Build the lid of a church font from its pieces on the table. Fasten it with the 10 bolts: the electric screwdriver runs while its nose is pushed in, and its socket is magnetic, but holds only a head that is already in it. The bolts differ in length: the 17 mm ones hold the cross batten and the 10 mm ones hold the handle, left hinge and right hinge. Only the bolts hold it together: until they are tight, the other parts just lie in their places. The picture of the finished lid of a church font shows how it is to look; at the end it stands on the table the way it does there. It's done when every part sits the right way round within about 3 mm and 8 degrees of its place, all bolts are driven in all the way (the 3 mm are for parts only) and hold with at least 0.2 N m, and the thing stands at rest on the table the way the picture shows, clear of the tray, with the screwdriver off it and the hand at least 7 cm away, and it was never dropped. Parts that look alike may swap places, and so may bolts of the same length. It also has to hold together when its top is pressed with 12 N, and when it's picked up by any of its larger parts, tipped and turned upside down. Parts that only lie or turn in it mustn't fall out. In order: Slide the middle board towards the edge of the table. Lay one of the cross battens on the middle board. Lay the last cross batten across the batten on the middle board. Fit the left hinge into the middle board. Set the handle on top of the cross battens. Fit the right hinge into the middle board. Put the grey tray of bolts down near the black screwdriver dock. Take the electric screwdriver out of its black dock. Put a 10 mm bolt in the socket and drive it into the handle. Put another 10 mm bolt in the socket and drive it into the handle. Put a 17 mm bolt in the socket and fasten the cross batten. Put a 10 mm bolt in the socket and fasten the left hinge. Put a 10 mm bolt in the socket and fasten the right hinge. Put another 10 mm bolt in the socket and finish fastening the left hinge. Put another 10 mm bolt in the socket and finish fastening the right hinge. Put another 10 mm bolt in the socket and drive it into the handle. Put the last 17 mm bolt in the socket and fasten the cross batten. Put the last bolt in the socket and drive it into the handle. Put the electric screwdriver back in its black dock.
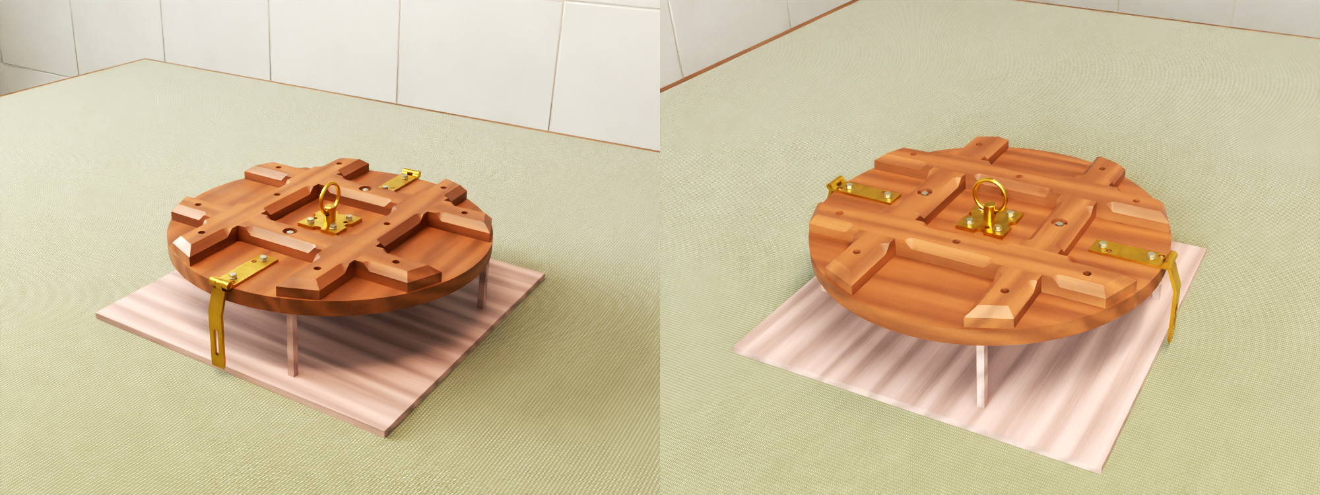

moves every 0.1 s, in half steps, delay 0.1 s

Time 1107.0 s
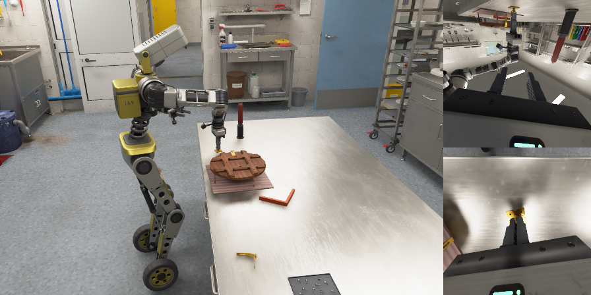C525 R491727737500600500466500594003e495633677 L441693797570493429570484570040e348677794

R498496499
R499490497
R501474498500500500504
R503456499
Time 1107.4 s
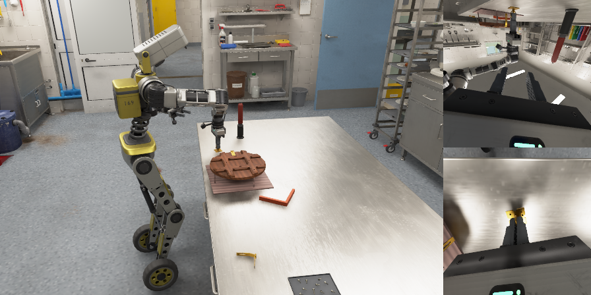C525 R490725737500600500466500594003e495631676 L441694797570493429570484570040e348677794

R502440501
R501434503e506456489
R499446502
R500464500
